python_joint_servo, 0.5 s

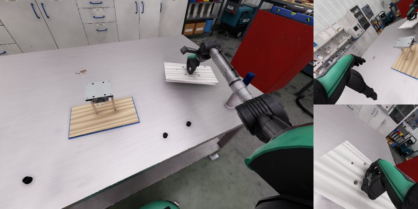R joints 52 43 -15 61 35 -65 12, 647 -511 55, -1 1 -100, 93 -36 -2, 0, tips 18 38 106, 19 57 108, 7 45 63, -10 43 56, -22 42 51. L joints 39 55 -5 110 77 -68 -11, 559 268 252, 28 -19 -94, -77 54 -34, 96, tips 15 12 123, 21 -106 124, 4 -106 125, -13 -107 122, -28 -104 102. Torso joints 205. Base. Head -26 39. Camera 152 -38 490, 58 -34 -74, -43 -90 7
right.servo_j([0.906, 0.746, -0.265, 1.057, 0.613, -1.135, 0.216])
right.gripper.move(0.000)
right.move_thumb(0.018, 0.038, 0.106)
right.move_index(0.019, 0.057, 0.108)
right.move_middle(0.007, 0.045, 0.063)
right.move_ring(-0.010, 0.043, 0.056)
right.move_little(-0.022, 0.042, 0.051)
left.servo_j([0.672, 0.960, -0.081, 1.919, 1.345, -1.194, -0.184])
left.gripper.move(0.096)
left.move_thumb(0.015, 0.012, 0.123)
left.move_index(0.021, -0.106, 0.124)
left.move_middle(0.004, -0.106, 0.125)
left.move_ring(-0.013, -0.107, 0.122)
left.move_little(-0.028, -0.104, 0.102)
torso.move(0.205)
base.move(0.000, 0.000, 0.000)
head.move(-0.448, 0.682)

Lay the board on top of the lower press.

right.servo_j([0.926, 0.780, -0.255, 1.312, 0.616, -1.355, 0.304])
right.move_thumb(0.018, 0.052, 0.098)
right.move_index(0.022, 0.041, 0.095)
right.move_middle(0.007, 0.045, 0.064)
right.move_ring(-0.010, 0.043, 0.057)
right.move_little(-0.021, 0.041, 0.052)
left.servo_j([0.669, 0.961, -0.078, 1.921, 1.346, -1.193, -0.185])
